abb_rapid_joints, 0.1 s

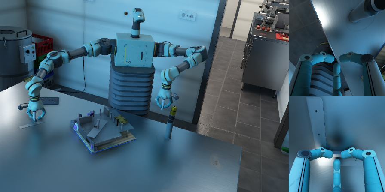R joints 61 70 -77 57 -115 86 -39, 430 -644 0, 0 0 -100, -100 0 0, 18, tips 0 -18 132, 15 9 131, -12 7 130. L joints 109 32 -121 107 -101 78 27, 476 157 134, -1 0 -100, 94 -33 -1, 15, tips 0 16 133, 14 -8 132, -13 -8 132. Torso joints 326. Base. Camera 2014 -315 1025, -87 19 -46, 16 98 11
T_ROB_R: MoveAbsJ [60.7,70.1,-76.6,57.2,-115.4,86.3,-39.2], vmax, fine, tool0;
T_ROB_R: g_MoveTo 17.8;
T_ROB_R: Set_thumb [0.0,-18.5,131.5];
T_ROB_R: Set_index [15.1,9.4,131.0];
T_ROB_R: Set_middle [-12.3,7.4,130.1];
T_ROB_L: MoveAbsJ [108.8,31.6,-121.0,106.5,-101.2,78.2,26.8], vmax, fine, tool0;
T_ROB_L: g_MoveTo 15.3;
T_ROB_L: Set_thumb [0.0,15.7,132.7];
T_ROB_L: Set_index [13.7,-8.0,132.4];
T_ROB_L: Set_middle [-13.3,-7.7,132.5];
Set_torso [326.3];
Set_base [0.0,0.0,0.0];

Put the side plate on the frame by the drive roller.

T_ROB_R: MoveAbsJ [60.8,70.3,-76.6,57.5,-115.5,86.5,-39.2], vmax, fine, tool0;
T_ROB_R: g_MoveTo 1.8;
T_ROB_R: Set_thumb [0.0,-15.8,130.4];
T_ROB_R: Set_index [11.8,4.5,128.7];
T_ROB_R: Set_middle [-11.4,6.5,130.0];
T_ROB_L: g_MoveTo 15.5;
T_ROB_L: Set_thumb [0.0,15.6,132.7];
T_ROB_L: Set_index [13.1,-8.4,132.6];
T_ROB_L: Set_middle [-13.5,-7.9,132.7];
Set_base [0.0,-0.1,0.0];
